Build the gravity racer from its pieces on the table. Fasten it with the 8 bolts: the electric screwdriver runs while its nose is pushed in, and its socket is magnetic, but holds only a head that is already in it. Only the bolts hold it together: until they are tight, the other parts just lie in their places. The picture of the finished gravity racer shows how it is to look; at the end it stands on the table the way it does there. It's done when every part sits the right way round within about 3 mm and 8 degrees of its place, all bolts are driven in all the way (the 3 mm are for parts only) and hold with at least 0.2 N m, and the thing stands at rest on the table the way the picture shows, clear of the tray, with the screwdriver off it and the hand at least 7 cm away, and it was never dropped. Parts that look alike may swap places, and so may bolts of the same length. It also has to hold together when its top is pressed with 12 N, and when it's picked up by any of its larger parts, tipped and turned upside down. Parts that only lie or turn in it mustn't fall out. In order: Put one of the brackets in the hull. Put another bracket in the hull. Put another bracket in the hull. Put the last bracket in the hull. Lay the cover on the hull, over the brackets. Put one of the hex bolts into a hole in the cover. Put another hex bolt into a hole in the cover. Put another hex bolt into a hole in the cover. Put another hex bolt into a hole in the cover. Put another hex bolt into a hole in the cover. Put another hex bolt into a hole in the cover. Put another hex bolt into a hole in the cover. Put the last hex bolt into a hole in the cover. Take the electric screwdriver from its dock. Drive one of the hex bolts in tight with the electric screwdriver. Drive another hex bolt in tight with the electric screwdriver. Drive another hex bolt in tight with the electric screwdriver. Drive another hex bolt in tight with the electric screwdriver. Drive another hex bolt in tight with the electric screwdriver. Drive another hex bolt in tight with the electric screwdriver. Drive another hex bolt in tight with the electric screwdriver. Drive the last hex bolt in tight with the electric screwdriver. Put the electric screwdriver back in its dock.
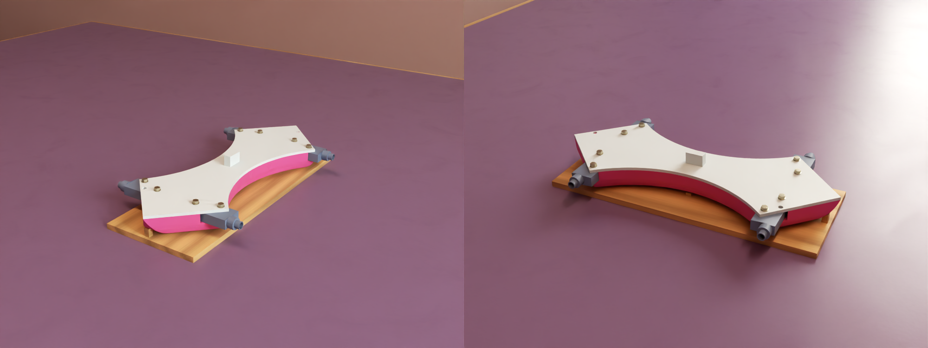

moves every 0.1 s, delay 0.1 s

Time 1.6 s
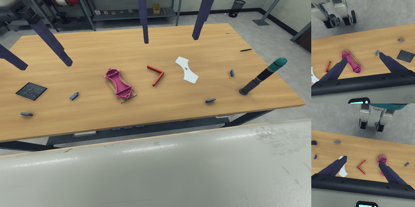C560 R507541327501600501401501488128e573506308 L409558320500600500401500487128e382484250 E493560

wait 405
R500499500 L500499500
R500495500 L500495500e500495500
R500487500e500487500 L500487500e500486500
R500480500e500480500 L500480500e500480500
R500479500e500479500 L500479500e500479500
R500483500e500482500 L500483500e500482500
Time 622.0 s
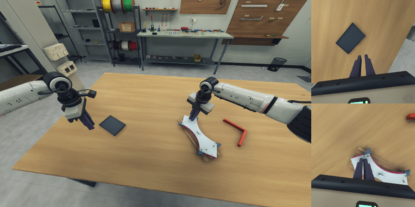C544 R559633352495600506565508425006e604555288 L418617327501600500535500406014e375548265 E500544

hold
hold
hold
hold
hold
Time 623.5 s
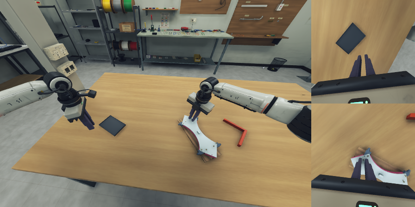C544 R559633352495600506565508425013e604555288 L418617327501600500535500406014e375548265 E500544

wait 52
R501496500
R501491500
R500482501
R499474501
R499475500
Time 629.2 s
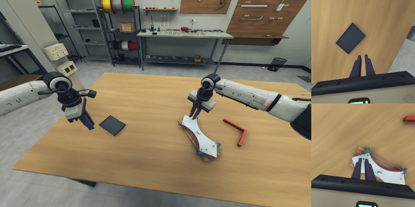C544 R559627353495600507565508425013e605553288 L418617327501600500535500406014e375548265 E500544

R500482499
R501490499
hold
hold
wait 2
B500500502
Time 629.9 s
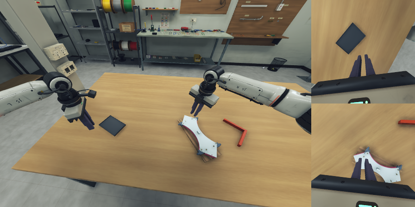C544 R559621352495600506565508425013e606550288 L418617327501600500535500406014e375548265 E500544

R497500502 L498500498 B500500507
R492500504500498500500 L493500495500498500500 B499500516
R486500505500497500500 L488500492500497500500 B499500525
R481499506500497500500 L486500490500497500500 B498500533
R481500507500496499500 L486500489500496500500 B498500541
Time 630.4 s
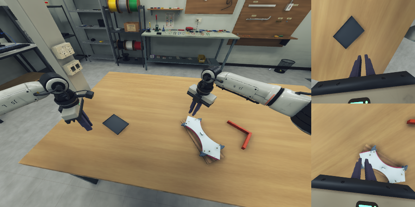C544 R554621354495600506568508427013e602550291 L414616324501600500539500408014e373548261 E500544

R482500506500496499500 L486500489500496500500 B498500549
R483500505501497500500 L487500489500497500500 B497500555
R484500505501497500500 L488500489500497500500 B497500561
R486500504500497500500 L490500490500497500500 B497500567
R487499504500497500500 L490500492499497500500 B497499571
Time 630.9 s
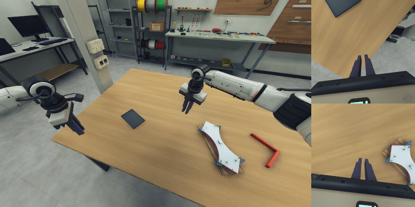C544 R537620358495600505576508436013e586550301 L401616311500600501549501413014e366545240 E500544

R488500503 L492500492 B496499574
R491500502501498500500 L494500493500499500500 B496500577
R492500502 L494500495500498500500 B496500579
R494500502500499500500 L495500497 B497500580
R497500501 L498500498 B497500580
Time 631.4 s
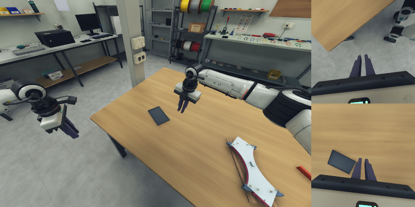C544 R536615359495600505577508437013e588545298 L402611310501600500551500414014e368539244 E500544

B496500578
R502499500 L501500501 B496500575
R505499499501501500500 L503499503 B497499572
R507500499 L505499504500501500500 B497499568
R508501498500501500500 L506500505500502500500 B497500563
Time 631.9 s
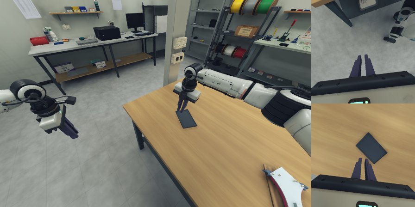C543 R532619359495600506578508438013e582549301 L398615308501600500552500414014e364544238 E500544

R509500497500502500500 L507500506500502500500 B497500558
R511500496500503500500 L508500508500502500500 B497500551
R514501496500503501500 L510500509500503500500 B498500543
R516500495500503501500 L511500510500503501500 B499500536
R517500495500503500500 L512500511500503501500 B499500528
